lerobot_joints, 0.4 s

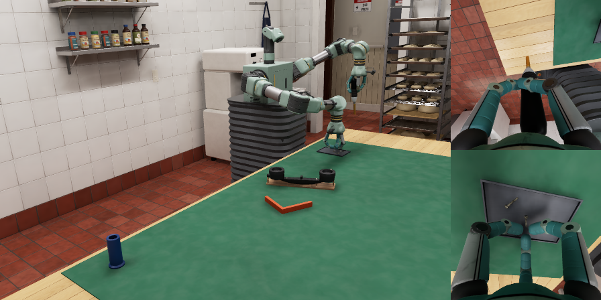R joints 80 20 -97 99 -131 98 73, 466 -48 18, 0 0 -100, -93 38 0, 11, tips 0 -14 132, 12 7 132, -11 7 132. L joints 129 54 -118 110 -101 105 -54, 441 299 267, 0 -1 -100, 33 -94 1, 29, tips 0 -9 137, -5 -17 143, -41 3 143. Torso joints 303. Base. Camera 1313 -1971 671, -61 73 -30, 78 63 -5
{"right_j1.pos": 80.0, "right_j2.pos": 20.1, "right_j3.pos": -96.6, "right_j4.pos": 99.0, "right_j5.pos": -130.8, "right_j6.pos": 97.7, "right_j7.pos": 72.6, "right_grip.pos": 8, "right_thumb_x.pos": 0.0, "right_thumb_y.pos": -13.8, "right_thumb_z.pos": 132.4, "right_index_x.pos": 12.1, "right_index_y.pos": 6.8, "right_index_z.pos": 132.4, "right_middle_x.pos": -11.5, "right_middle_y.pos": 6.7, "right_middle_z.pos": 132.4, "left_j1.pos": 129.0, "left_j2.pos": 53.5, "left_j3.pos": -117.7, "left_j4.pos": 109.5, "left_j5.pos": -100.8, "left_j6.pos": 105.4, "left_j7.pos": -54.0, "left_grip.pos": 21, "left_thumb_x.pos": 0.0, "left_thumb_y.pos": -8.7, "left_thumb_z.pos": 137.1, "left_index_x.pos": -5.2, "left_index_y.pos": -16.9, "left_index_z.pos": 142.5, "left_middle_x.pos": -41.4, "left_middle_y.pos": 2.7, "left_middle_z.pos": 143.2, "t1.pos": 302.5, "forward.pos": 0.0, "left.pos": 0.0, "turn_left.pos": 0.0}

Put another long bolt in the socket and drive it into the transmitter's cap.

{"right_j1.pos": 78.4, "right_j2.pos": 19.9, "right_j3.pos": -97.2, "right_j4.pos": 98.1, "right_j5.pos": -131.8, "right_j6.pos": 96.4, "right_j7.pos": 72.8, "right_grip.pos": 8, "right_thumb_x.pos": 0.0, "right_thumb_y.pos": -13.6, "right_thumb_z.pos": 132.0, "right_index_x.pos": 12.2, "right_index_y.pos": 6.8, "right_index_z.pos": 132.4, "right_middle_x.pos": -11.5, "right_middle_y.pos": 6.9, "right_middle_z.pos": 132.1, "left_j1.pos": 129.1, "left_j2.pos": 53.5, "left_j3.pos": -117.7, "left_j4.pos": 109.4, "left_j5.pos": -100.7, "left_j6.pos": 105.6, "left_j7.pos": -54.2, "left_grip.pos": 10, "left_thumb_x.pos": 0.0, "left_thumb_y.pos": -17.5, "left_thumb_z.pos": 129.3, "left_index_x.pos": -26.9, "left_index_y.pos": 15.4, "left_index_z.pos": 114.4, "left_middle_x.pos": 2.6, "left_middle_y.pos": 1.1, "left_middle_z.pos": 127.6, "t1.pos": 302.6, "forward.pos": 0.0, "left.pos": 0.2, "turn_left.pos": 0.0}
